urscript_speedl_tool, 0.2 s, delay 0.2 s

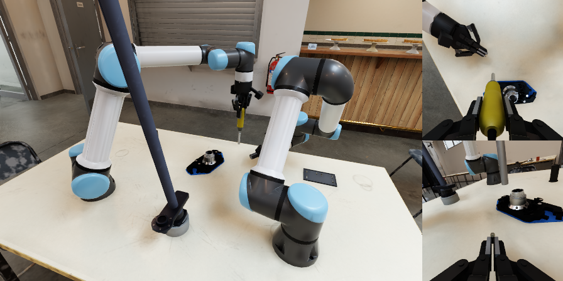R 227 610 959, -92 27 -30, -25 18 95, 2. L 143 381 970, 1 100 1, -63 1 -77, 29. Camera 682, 0 48 88, 100 -1 0

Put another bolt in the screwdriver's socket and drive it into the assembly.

speedl(in_tool([0.008, 0.029, 0.029, 0.01, 0.14, -0.27]), a=5) # right
rq_move(252) # right
speedl(in_tool([0.020, -0.007, 0.062, 0.00, 0.00, 0.00]), a=5) # left
rq_move(196) # left
